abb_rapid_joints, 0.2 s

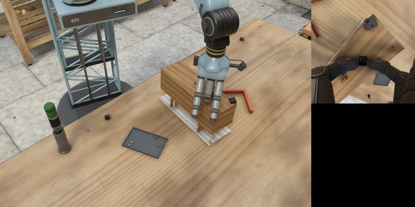R joints -43 47 -31 90 27 50 41, 752 284 927, 3 -1 -100, 78 -62 3, 21, tips 0 -23 158, 30 123 158, 0 21 160, -30 125 157. Torso joints 504. Base. Camera 1377 -184 1638, -65 28 -71, 39 92 0
MoveAbsJ [-43.0,46.7,-30.5,89.5,27.4,49.9,41.3], vmax, fine, tool0;
g_MoveTo 20.5;
Set_thumb [0.0,-23.1,157.6];
Set_index [30.3,123.1,158.5];
Set_middle [0.0,20.7,160.2];
Set_ring [-30.3,124.8,157.0];
Set_torso [504.5];
Set_base [0.0,0.0,0.0];

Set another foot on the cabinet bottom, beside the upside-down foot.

g_MoveTo 13.8;
Set_thumb [0.0,-20.6,158.1];
Set_index [30.3,124.1,157.2];
Set_middle [0.0,17.7,160.2];
Set_ring [-30.3,124.7,157.1];
